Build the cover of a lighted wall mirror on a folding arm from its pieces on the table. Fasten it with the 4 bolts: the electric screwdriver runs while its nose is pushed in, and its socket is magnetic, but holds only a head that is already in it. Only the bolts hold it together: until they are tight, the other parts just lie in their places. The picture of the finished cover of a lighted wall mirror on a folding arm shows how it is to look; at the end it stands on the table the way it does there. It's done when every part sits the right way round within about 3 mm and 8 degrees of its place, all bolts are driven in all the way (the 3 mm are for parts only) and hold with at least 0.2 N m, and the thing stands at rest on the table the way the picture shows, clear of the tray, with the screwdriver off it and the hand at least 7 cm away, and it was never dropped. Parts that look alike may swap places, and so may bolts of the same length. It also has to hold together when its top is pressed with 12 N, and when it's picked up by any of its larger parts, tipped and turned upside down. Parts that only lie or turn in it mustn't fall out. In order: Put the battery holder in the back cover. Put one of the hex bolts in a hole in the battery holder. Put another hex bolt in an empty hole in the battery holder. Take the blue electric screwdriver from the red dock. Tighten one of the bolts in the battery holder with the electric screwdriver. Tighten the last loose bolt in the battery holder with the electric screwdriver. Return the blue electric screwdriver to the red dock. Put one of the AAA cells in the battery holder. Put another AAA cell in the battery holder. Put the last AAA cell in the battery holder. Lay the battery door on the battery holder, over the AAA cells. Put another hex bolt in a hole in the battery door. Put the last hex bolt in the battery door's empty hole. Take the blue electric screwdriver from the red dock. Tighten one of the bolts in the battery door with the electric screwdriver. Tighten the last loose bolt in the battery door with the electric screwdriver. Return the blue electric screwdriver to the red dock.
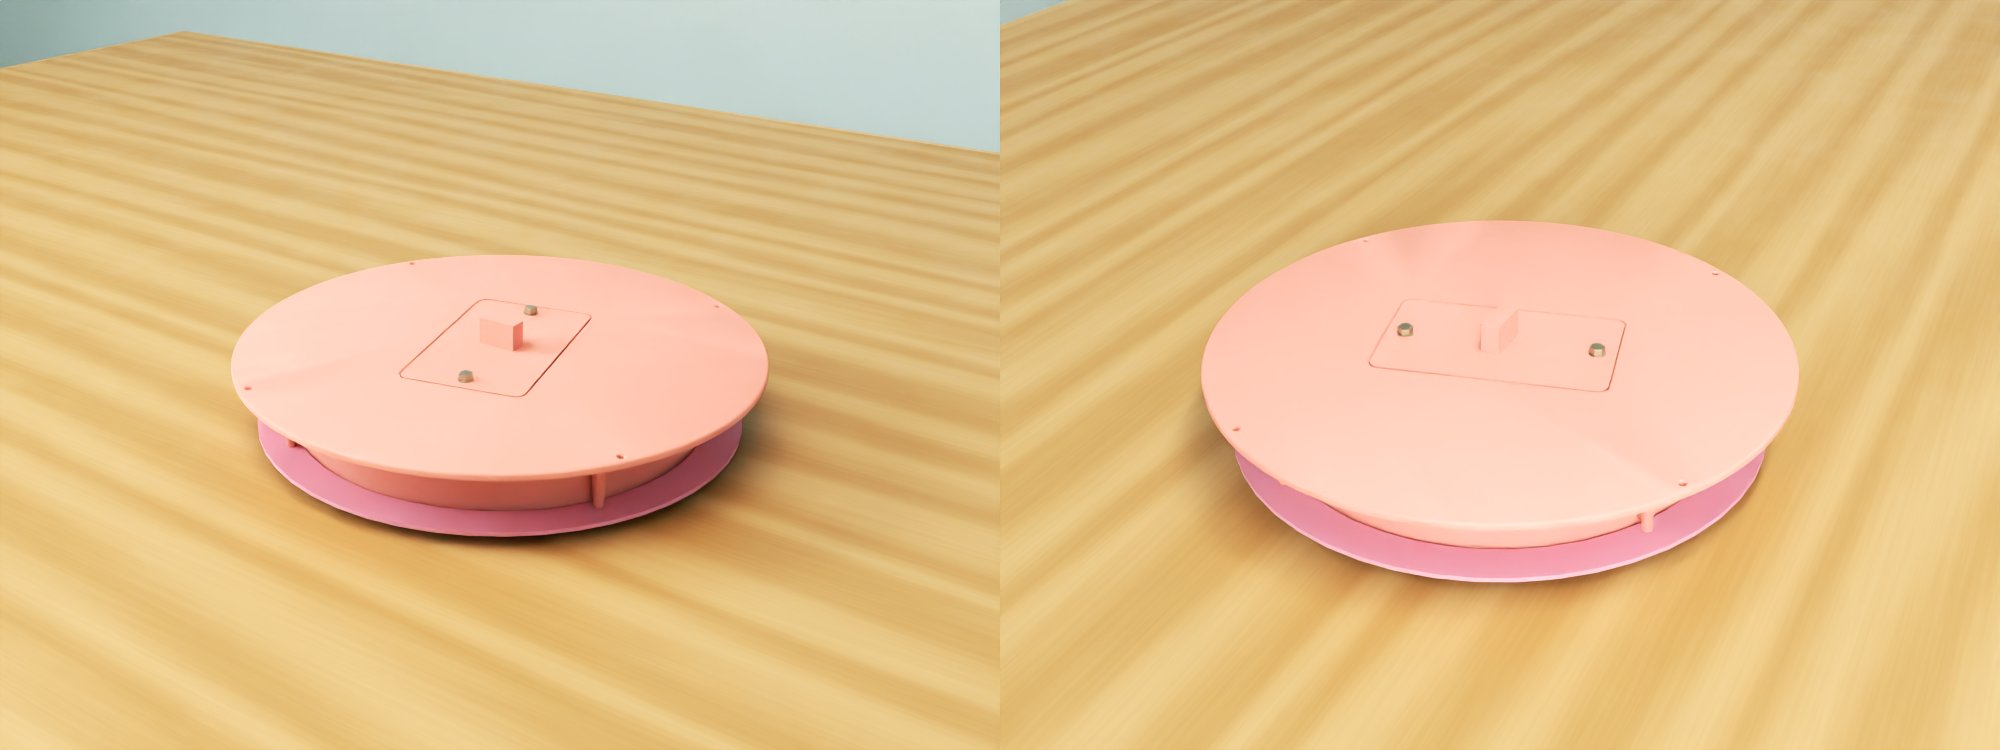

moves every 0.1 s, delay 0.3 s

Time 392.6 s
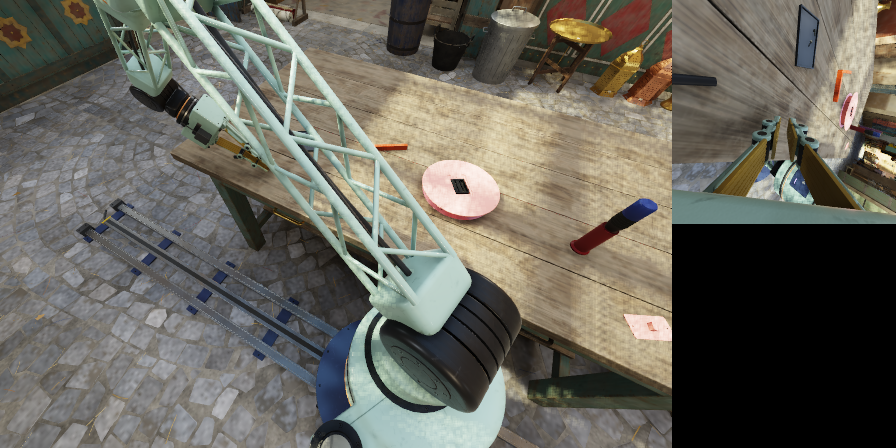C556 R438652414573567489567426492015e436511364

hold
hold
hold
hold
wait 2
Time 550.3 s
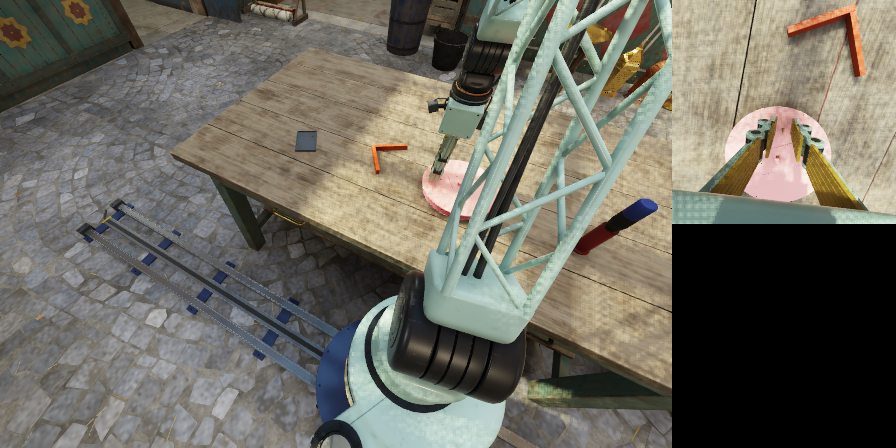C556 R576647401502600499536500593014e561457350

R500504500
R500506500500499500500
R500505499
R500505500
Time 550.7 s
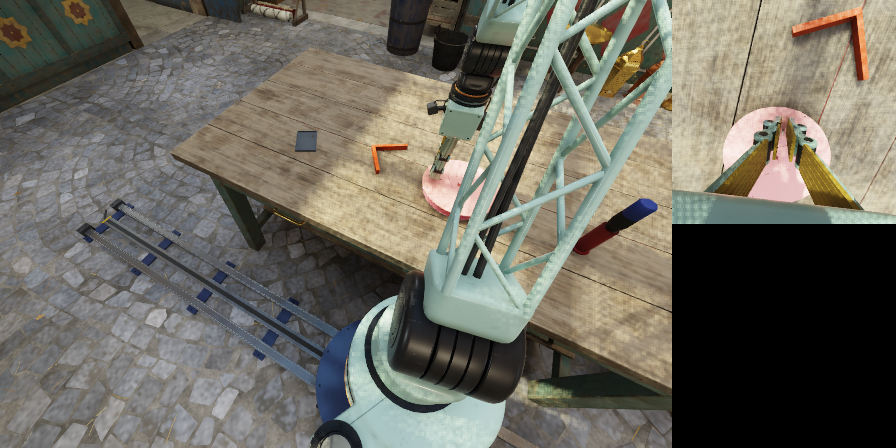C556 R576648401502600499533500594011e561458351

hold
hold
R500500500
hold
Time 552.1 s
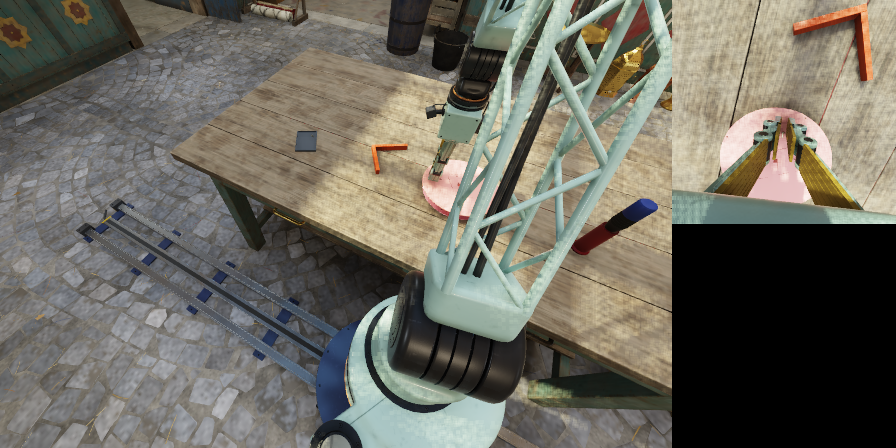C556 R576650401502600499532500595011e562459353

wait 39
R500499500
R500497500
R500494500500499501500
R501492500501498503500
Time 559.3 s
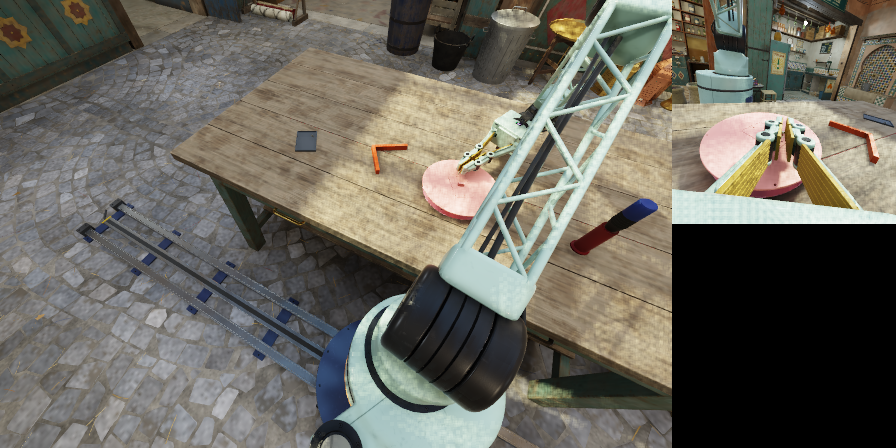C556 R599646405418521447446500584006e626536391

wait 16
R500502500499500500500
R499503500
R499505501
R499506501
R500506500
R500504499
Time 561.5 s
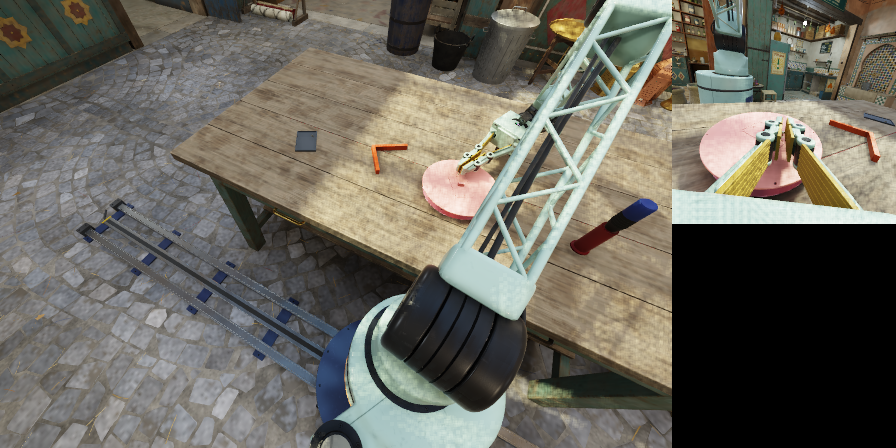C556 R599647405418520447446501584006e627537392

R500503500
hold
hold
R500503500
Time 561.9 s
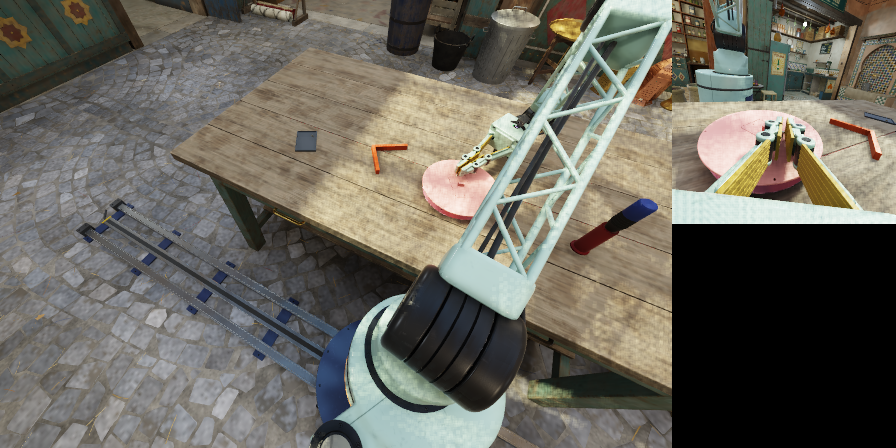C556 R599648405417520447446500584006e627539392

hold
hold
hold
hold
hold
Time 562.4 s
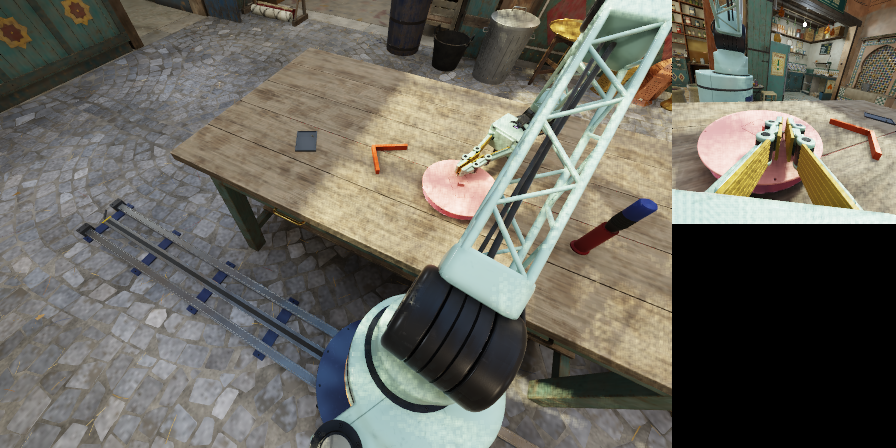C556 R599648405417519447446501584006e627539393

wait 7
R501502501
R501501501
hold
R499501500
hold
R499501499
hold
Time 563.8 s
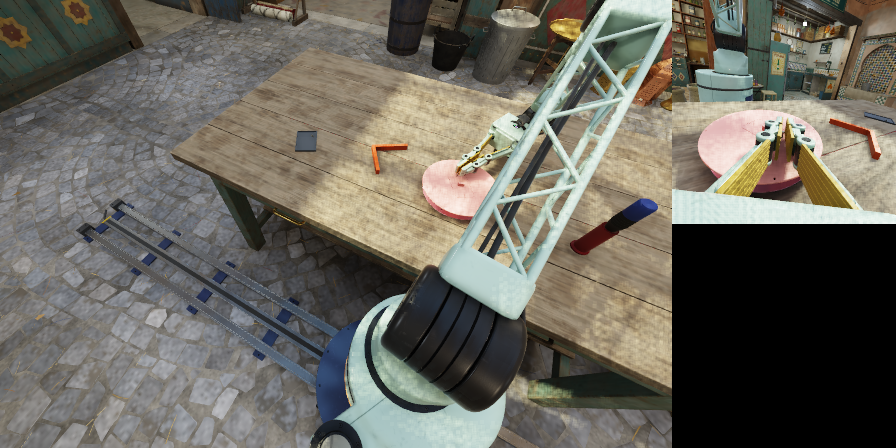C556 R599648405418520447446501584006e627538392

R499502499
R500502499
hold
R501502499
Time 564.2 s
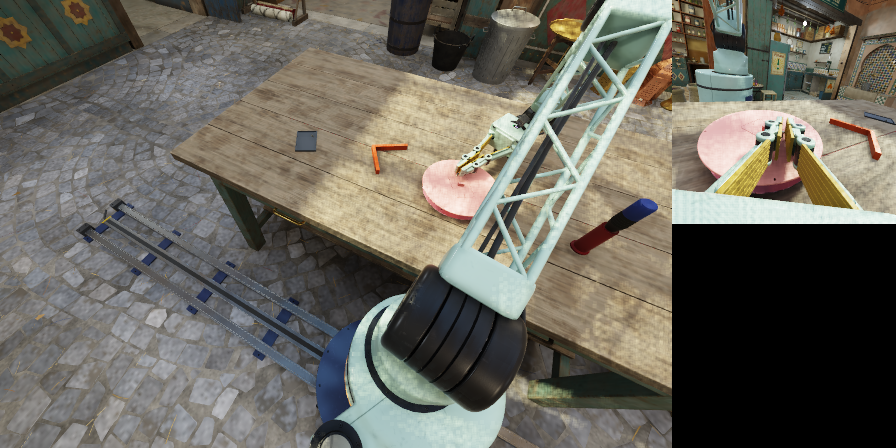C556 R599648405417520447446500584006e627538392

R501502500
hold
R501502501
hold
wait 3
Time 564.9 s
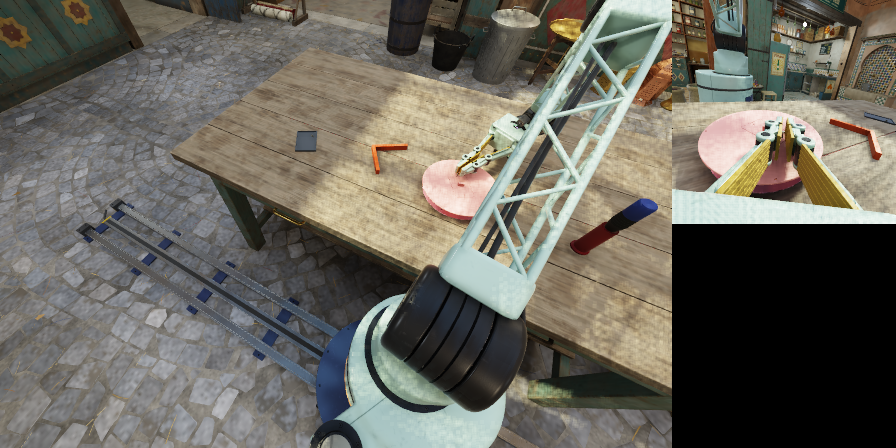C556 R599649405418520447446501584006e627539392

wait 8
R500501500
R500502500
R500502500
hold
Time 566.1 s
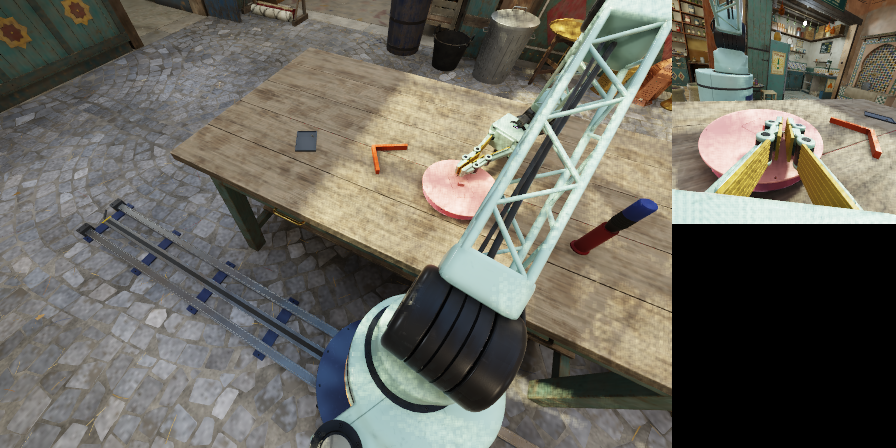C556 R599649405418520447446501584006e627539392

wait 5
R500500500500500500515
R500500500500500500507
hold
hold
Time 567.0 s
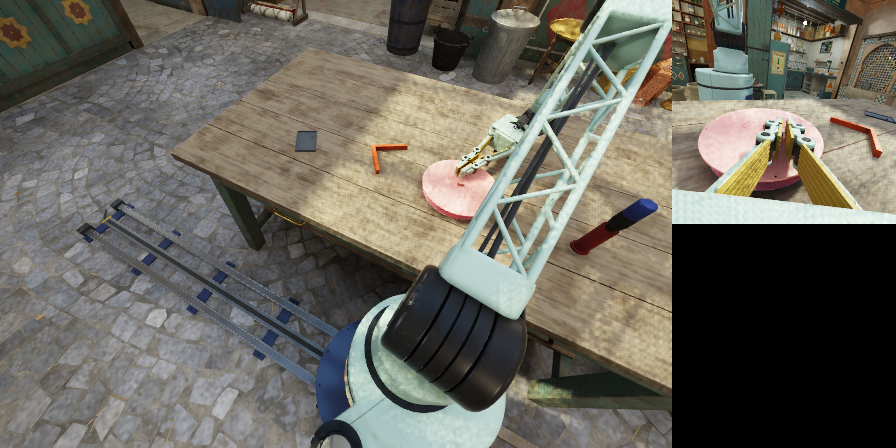C556 R599649405418520447446501584006e627539392

hold
hold
hold
hold
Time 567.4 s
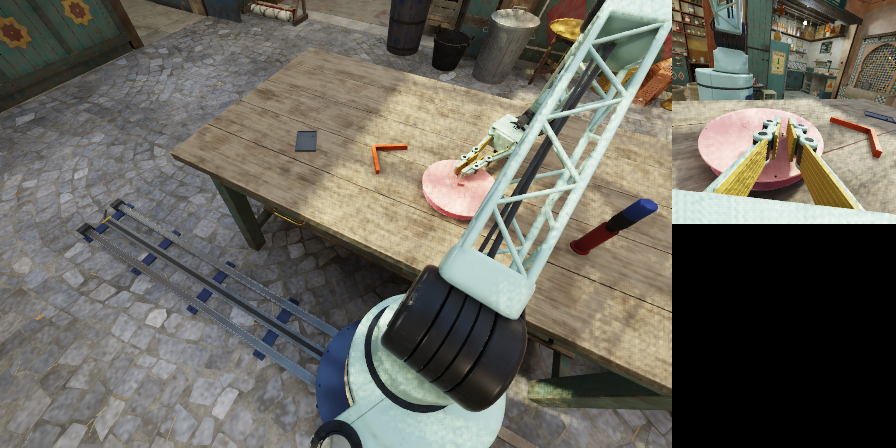C556 R599649405418520447446501584013e627539392

hold
hold
hold
hold
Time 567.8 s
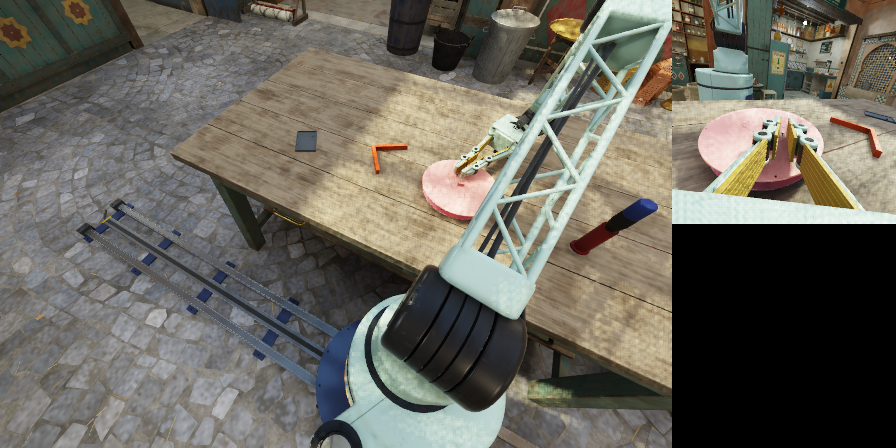C556 R599649405418520447446501584013e627539392

hold
hold
hold
hold
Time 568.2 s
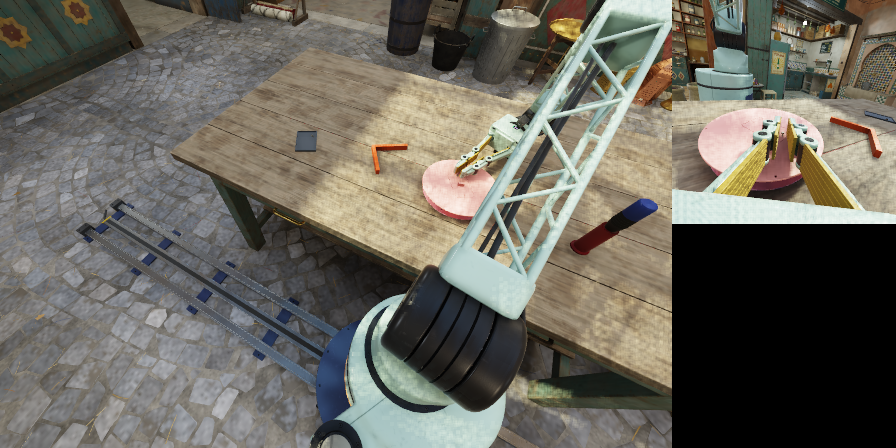C556 R599649405418520447446501584013e627539392

R500499500
R500496500
R500493500
R500490500502500498500
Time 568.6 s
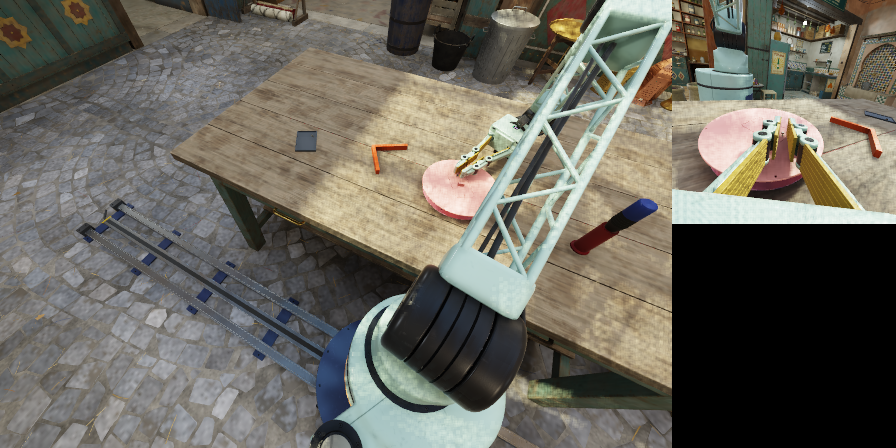C556 R599649405418520447446501584013e627539392

R501488500503500495503
R501485500506500490500
R501484501508500486506
R502483500511500483500
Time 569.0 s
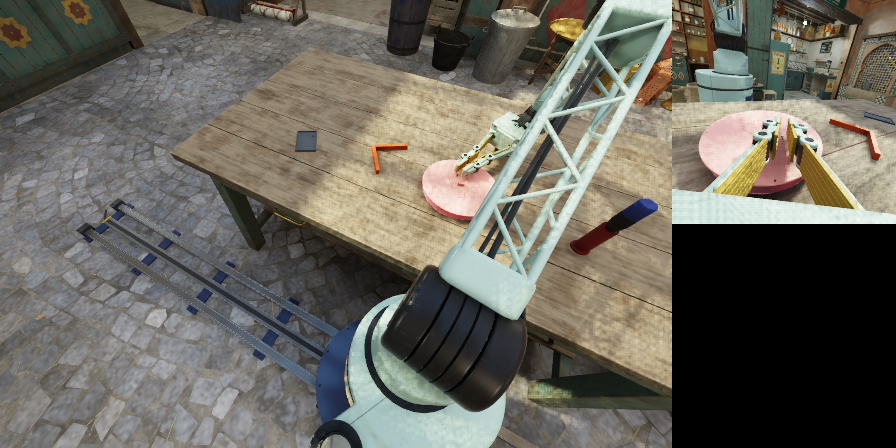C556 R599646405418522447446500584013e626534391

R504485501512499480504
R504487502514499478500
R504489504514500477500
R505491503515500476503
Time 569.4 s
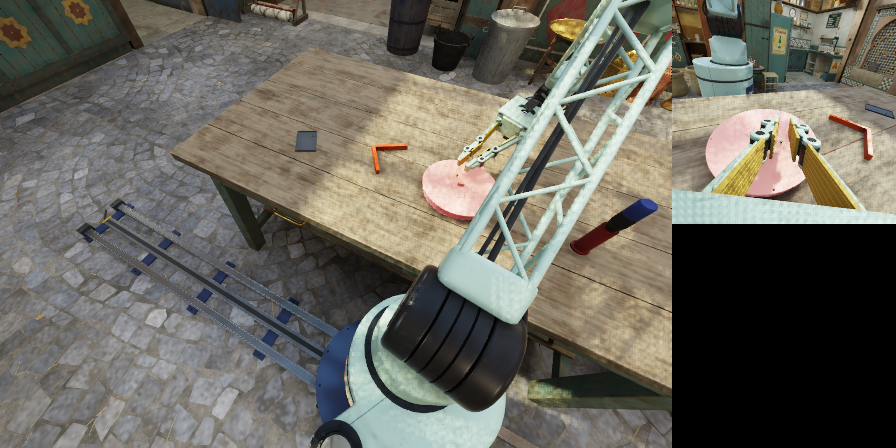C556 R600640405424544452446500584023e618511382

R506496504516499474500
R506501504516499473500
R506506504516500474500
R505509503514500476500
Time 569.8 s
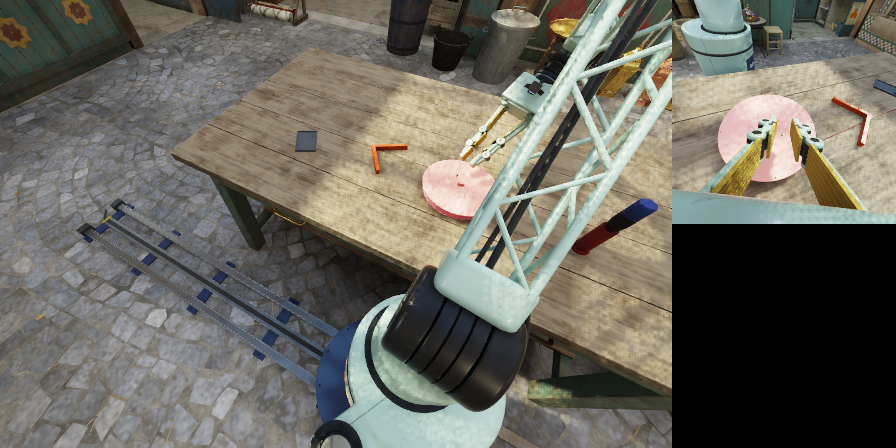C556 R601637406442573463447500585026e604486369

R504509502512499480500
R502508503510499484504
R502505501507500489500
R501503501504500493500
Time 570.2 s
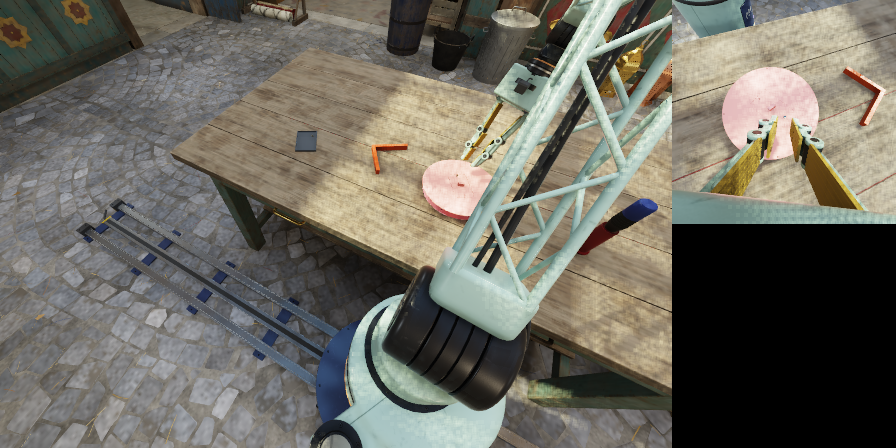C556 R603640407470593481447500585026e589470358

hold
R499500500501500499497
hold
hold
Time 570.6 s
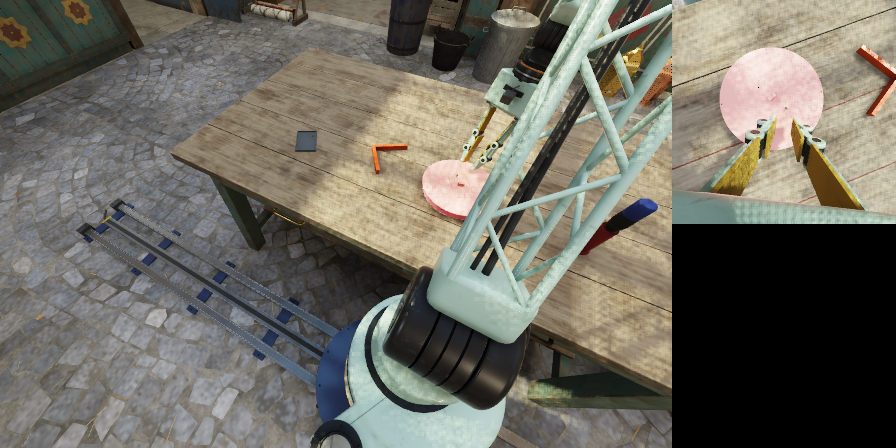C556 R604642408483598489446500584030e584466355

hold
hold
hold
hold
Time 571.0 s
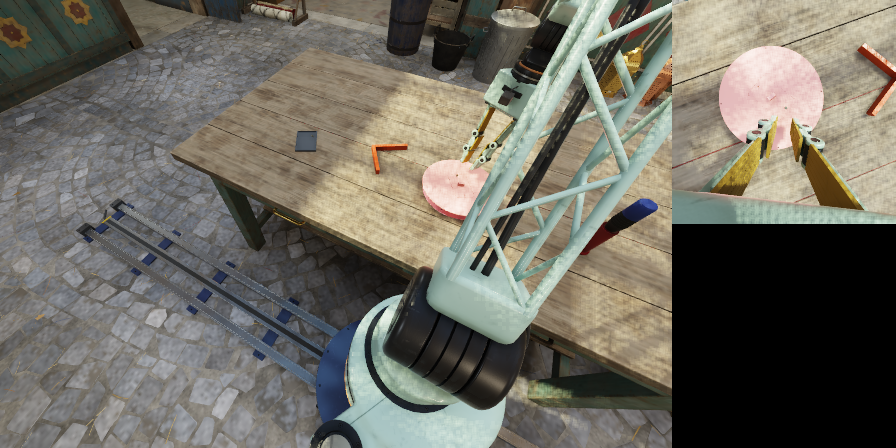C556 R604642408483598489446500584027e584466354

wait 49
R496499502500501499500
R491498504500502499500
R484496507500503499500
R478494510500505499500
R468492515501507499500
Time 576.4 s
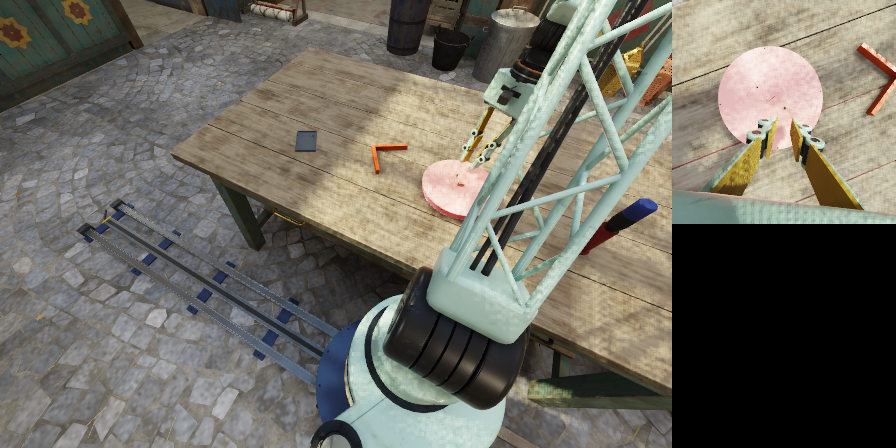C556 R602642409484598490447500585027e583465354

R460492519501509499500
R455492520501510499500
R453491520501510499500
R453491519502510499500
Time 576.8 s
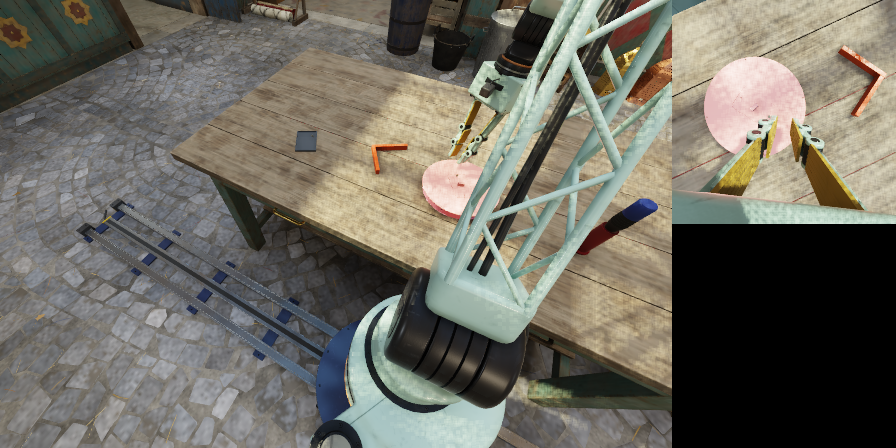C556 R590639414485599492456501590027e574463355

R453493519502510499500
R452495519501510500500
R451496520501510500500
R452498521501510500500
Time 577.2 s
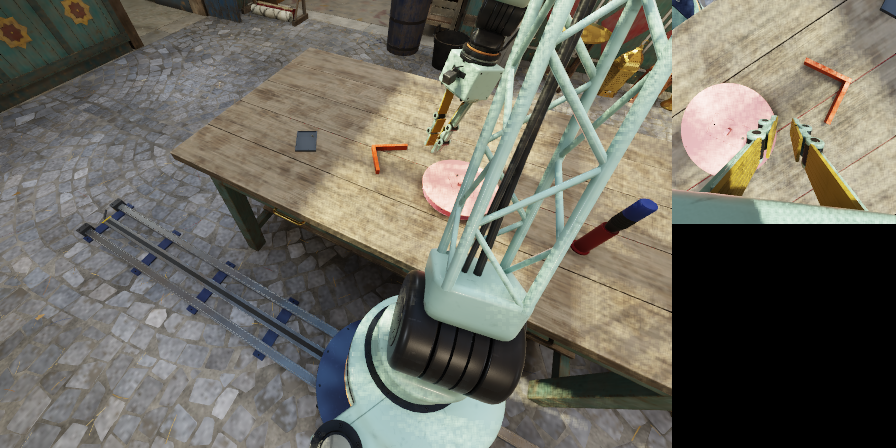C556 R568635423488599495471502596027e561460355

R453498521502510500504
R454499522502510500500
R453500521501510500500
R454503521501510499497
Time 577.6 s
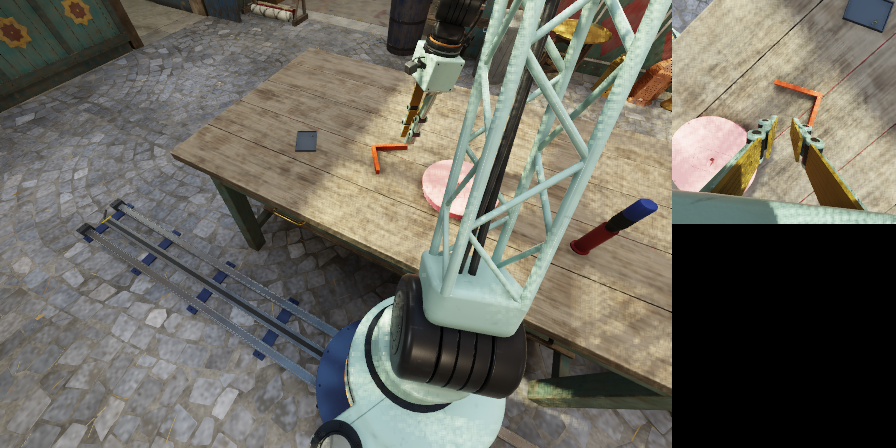C556 R550634431491599497483502599027e549460357

R455504520501510499500
R455506520501510500500
R454508521501510500500
R453509521501510500500
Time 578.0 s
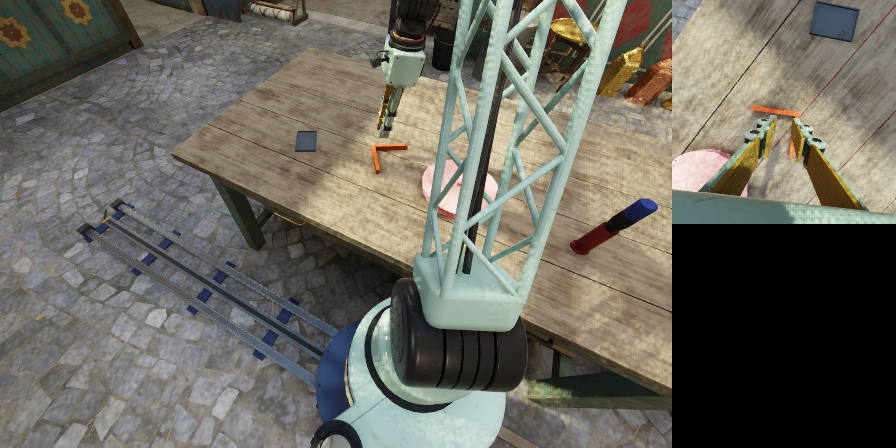C556 R529635440494600498500502600028e538462362

R452509520501510499500
R453510519501510499500
R452512519501510499500
R454514519501510500500
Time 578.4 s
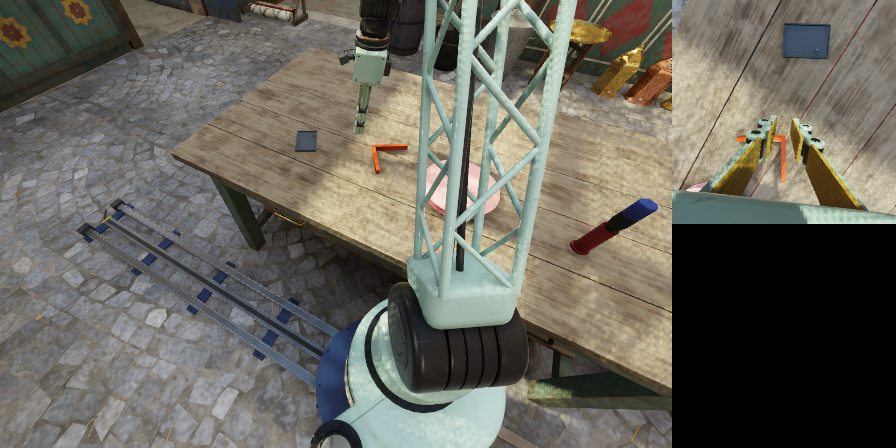C556 R512638447497600499513501599028e526467368

R454516519501510500500
R456517519501510499500
R456518519501509499500
R461517517501508500500
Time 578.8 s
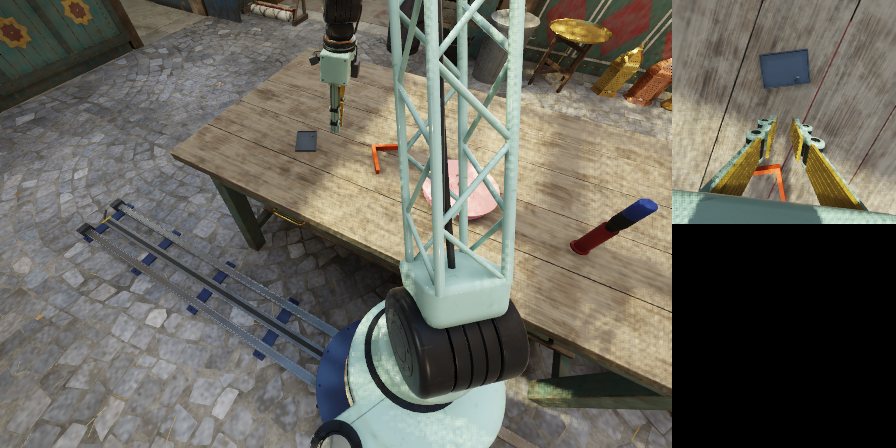C556 R493644455499600499527501596028e513474375

R468517515501507500500
R476515512501506500500
R483513508501504501500
R491509504501502501500
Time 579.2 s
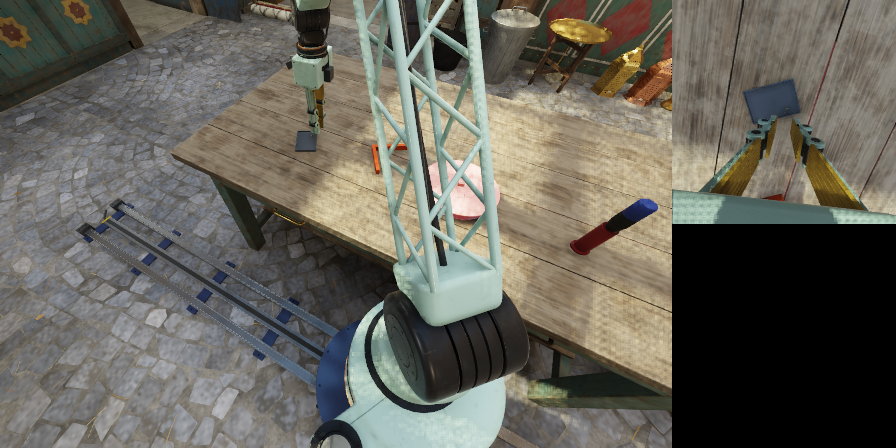C556 R477651462502600498539501592028e501484382

R496506502
hold
R500502499
hold
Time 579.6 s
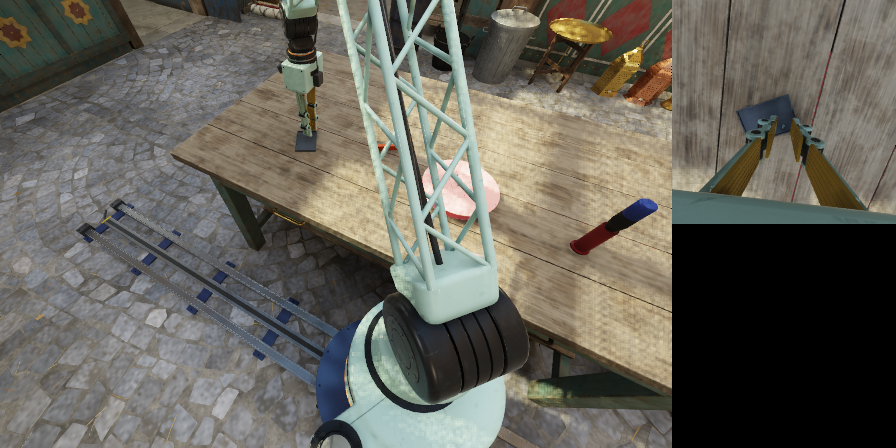C556 R472655464503600499543500590028e498488384

R500500500
hold
hold
hold
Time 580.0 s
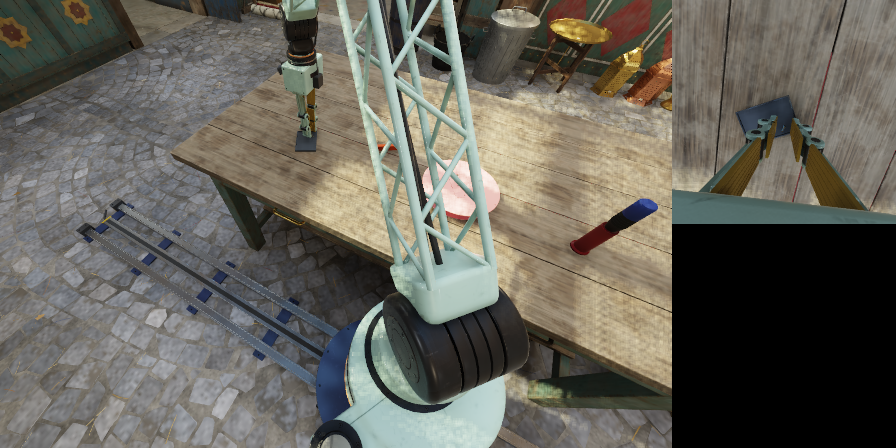C556 R472655464502600499543500590028e498488384

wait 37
R500500500500500500503
R500500500500500500503
R500500500500499500493
R500501500500498500500
R500502500500498500484
R500502499500497500500
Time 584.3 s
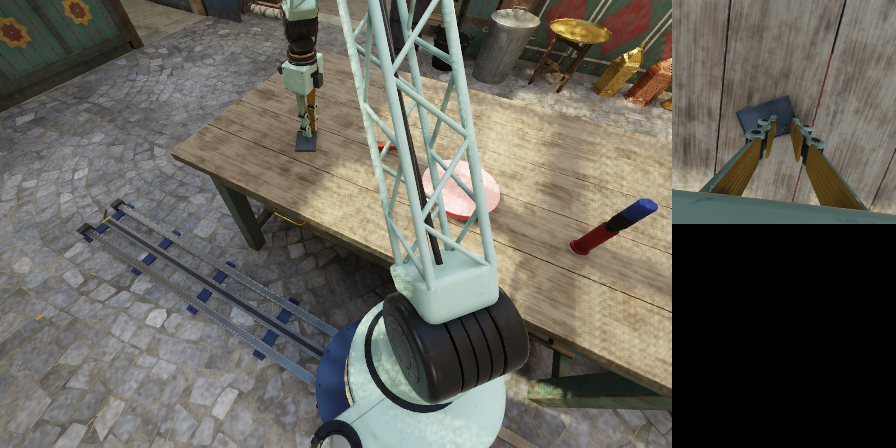C556 R472655464502600499542500591029e498488384

R500502499500497500496
R500503500500498500500
R500504500500498500500
R500506500
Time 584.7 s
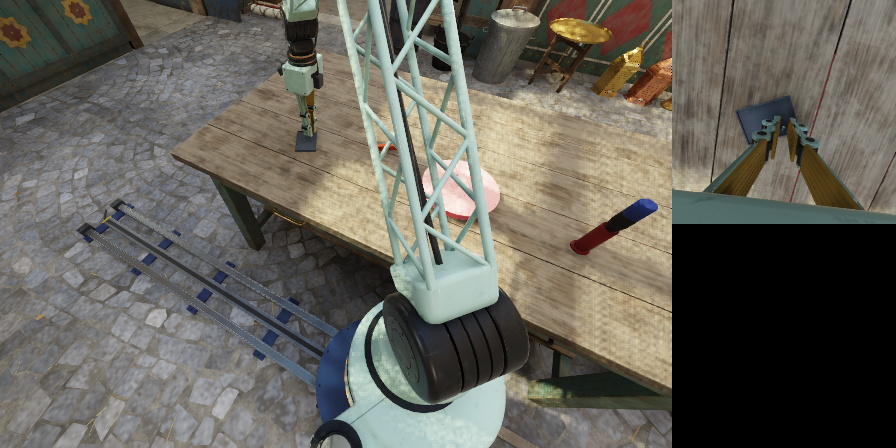C556 R472656464502600499539500592011e498488384

R500506500
R500505500
R500503500
hold
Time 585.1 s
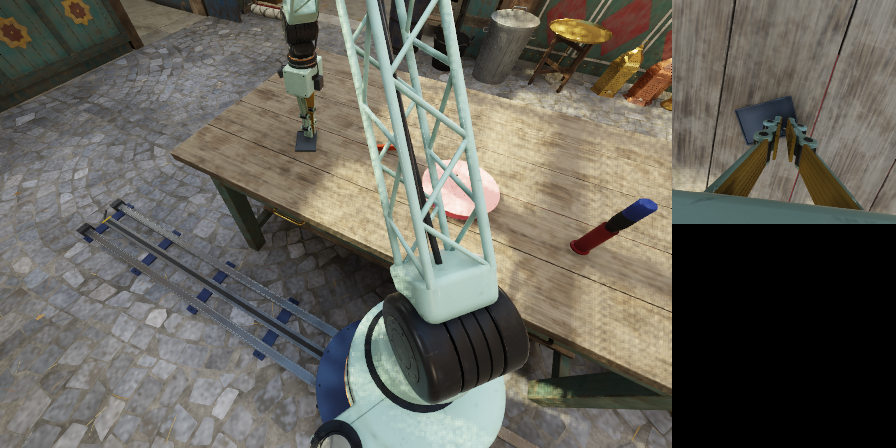C556 R472658464502600499537500593011e498489385

hold
hold
hold
hold
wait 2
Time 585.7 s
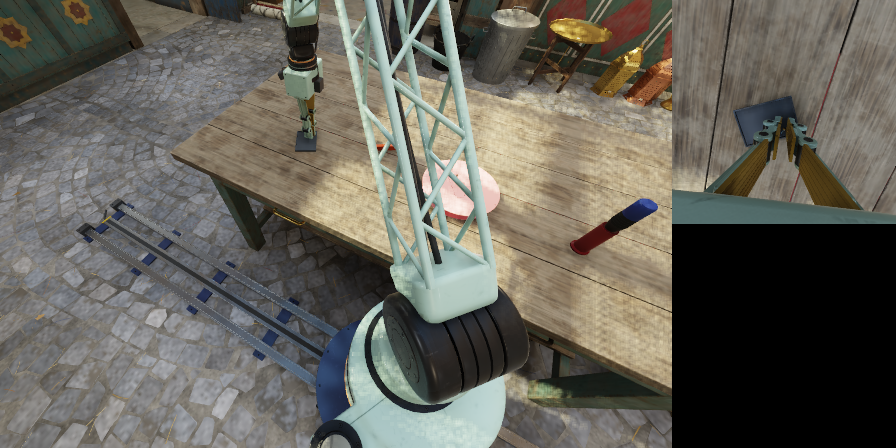C556 R472659464502600499537500593011e498489386

hold
R500500500500500500495
R500500500500500500495
R500500500500500500495
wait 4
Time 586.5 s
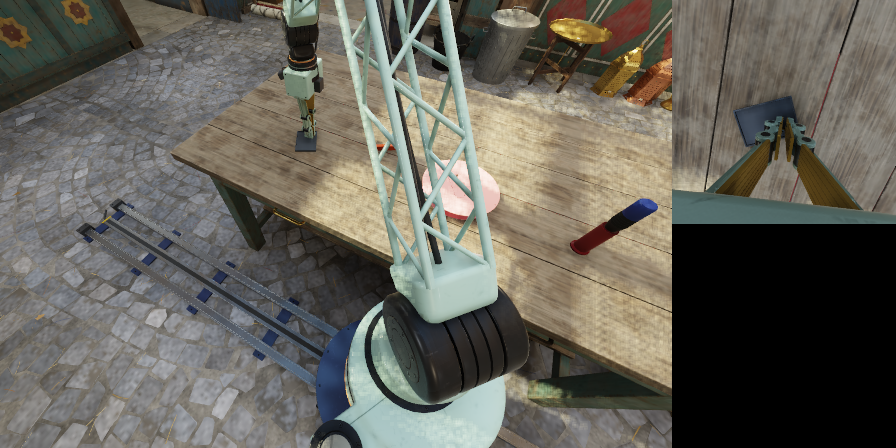C556 R472659464502600499537500593006e498489386

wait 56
R500499500
R500498500
R503494498500498500500
R508491495500495500500
R516487490500490500500
R524485485500485500500
R532483482499481500500
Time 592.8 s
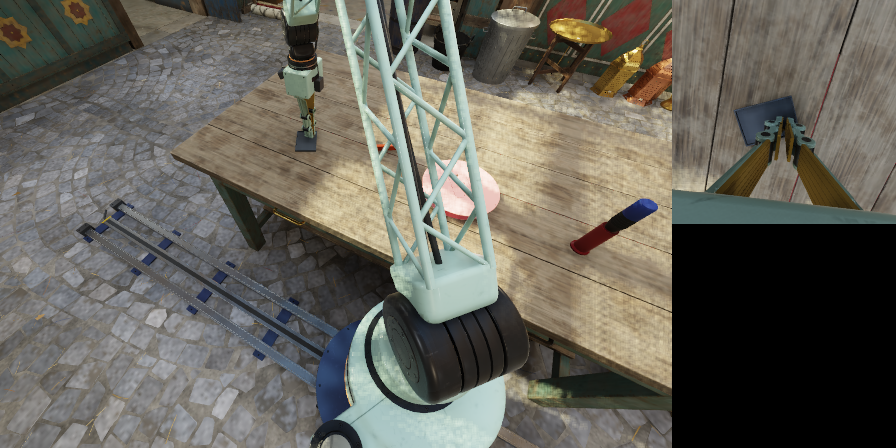C556 R472657463502600499535500594006e499487384

R538483478499477500500
R540484476499474500500
R542483474499473499500
R543484474499473499500
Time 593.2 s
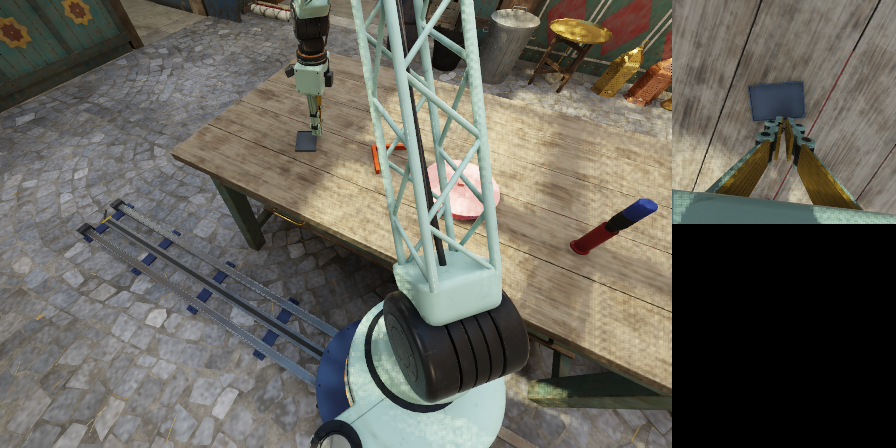C556 R483651457501600500513500599006e507479378

R544486474499473499500
R545488473498473498500
R546490472498473498500
R546491471498473498500
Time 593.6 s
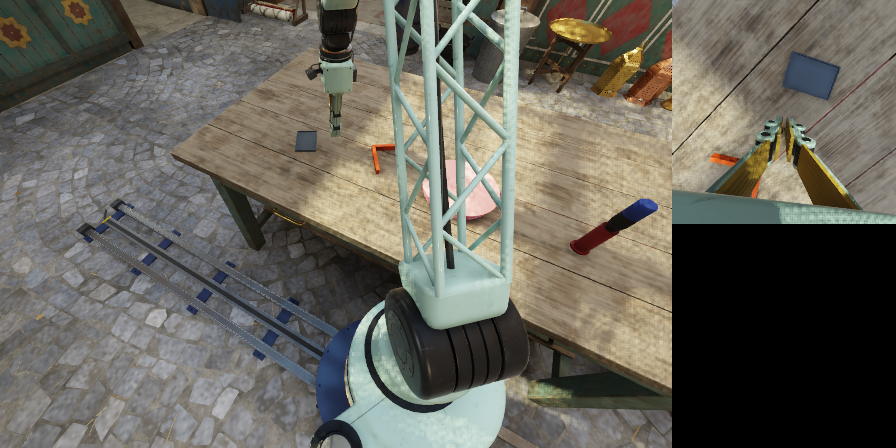C556 R500644447500600502474499596006e518469369

R547492471499473498500
R546495472499473498500
R546497473498473498500
R544499473498474498500
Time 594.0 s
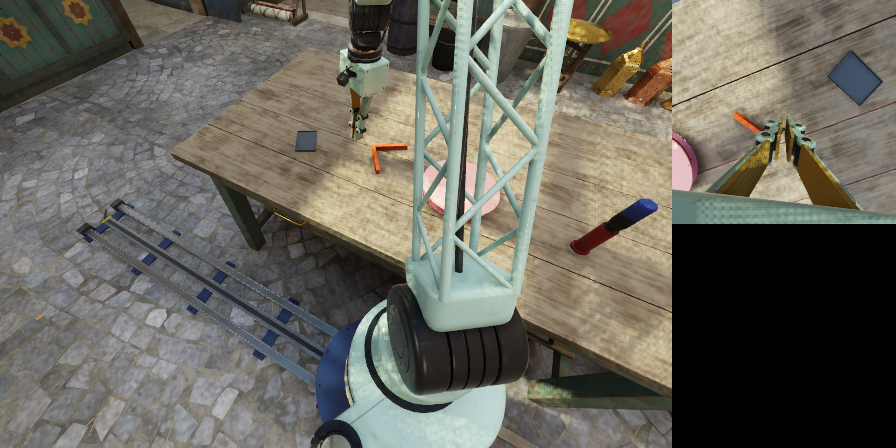C556 R519640435500600502438499579006e529462360

R544501471498474498500
R545502471499473498500
R546503472499473498500
R546503472499473498500
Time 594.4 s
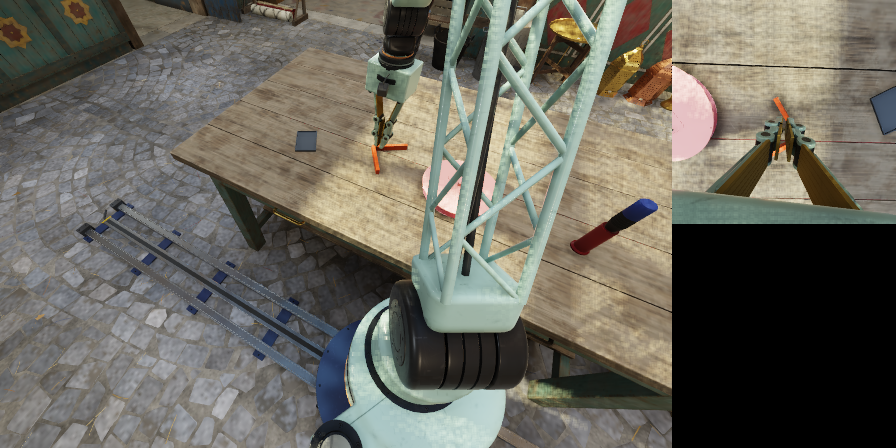C556 R540639422499600502411499545006e540457354

R545505472499473498500
R544507473499473498500
R543509473498474498500
R539509476498477498500
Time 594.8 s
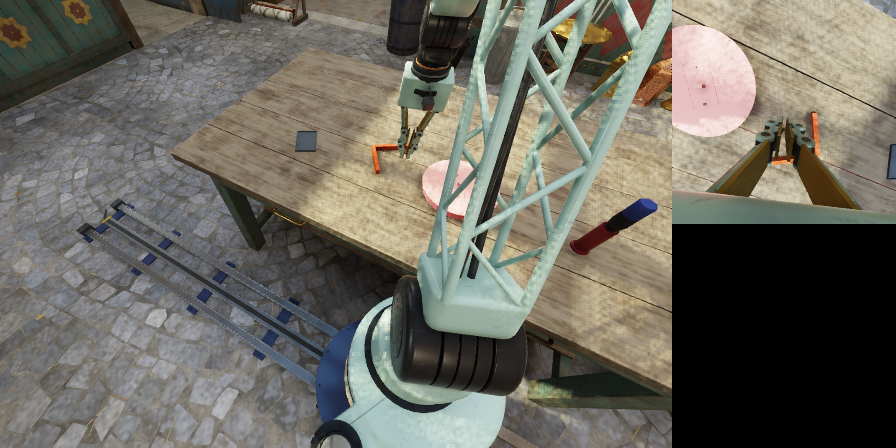C556 R559640410498600502400498507006e550455349

R533508479499481498500
R525506484499486498500
R517505490499491498500
R509503496499495498500
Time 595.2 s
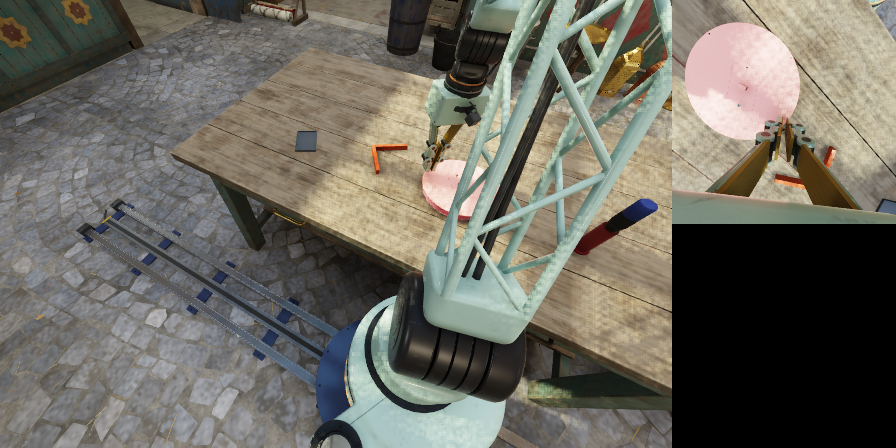C556 R574643401497600501403498476006e561455346

hold
hold
R500500500499500498500
hold
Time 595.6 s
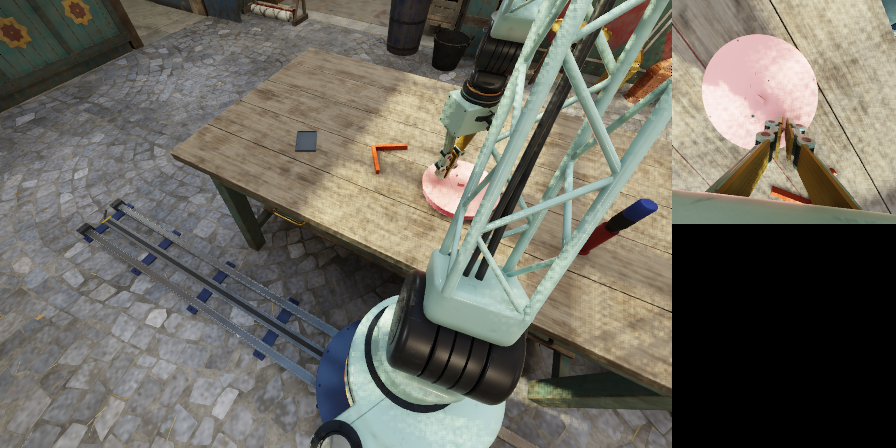C556 R580645397498600501407498464006e563456346

hold
hold
hold
hold
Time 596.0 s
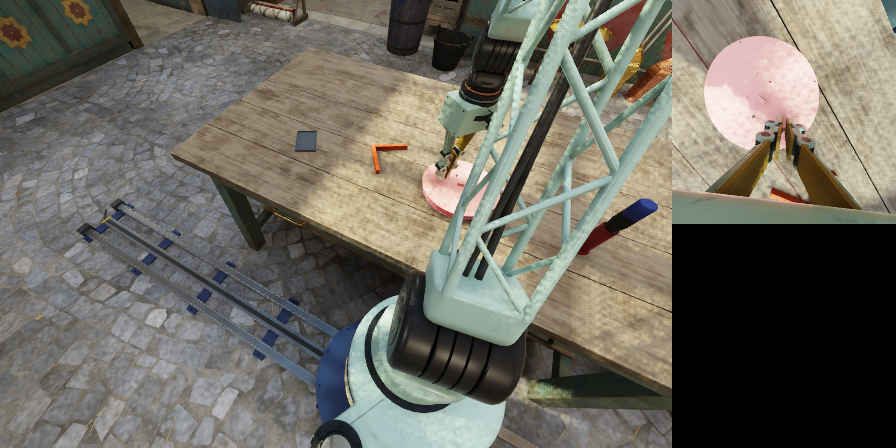C556 R580645397500600500407500464006e563456347

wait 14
R500501500
R500503500
R501506500
R501509500
R500510500
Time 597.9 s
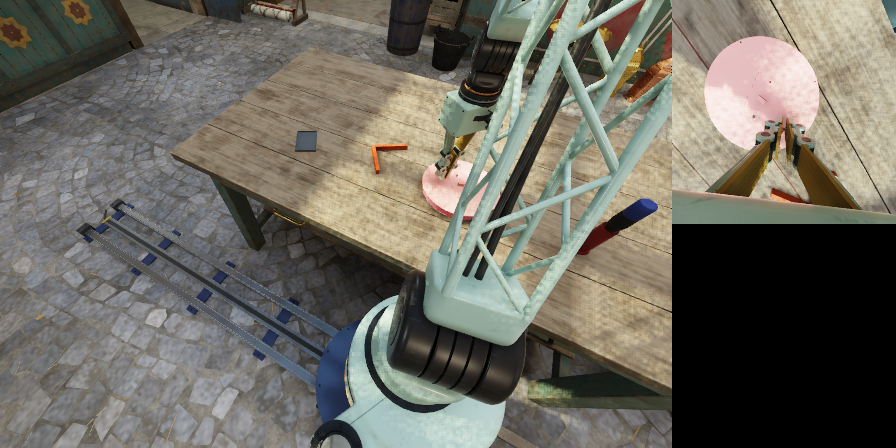C556 R580645397500600500407500464006e563456347

R500509500
R500506500501500500500
R501504500
hold
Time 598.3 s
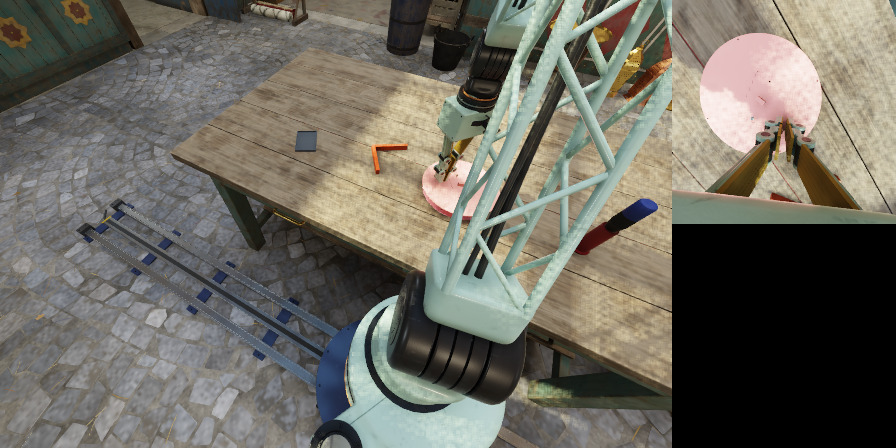C556 R580649397500600500407500464006e564458350

hold
hold
hold
hold
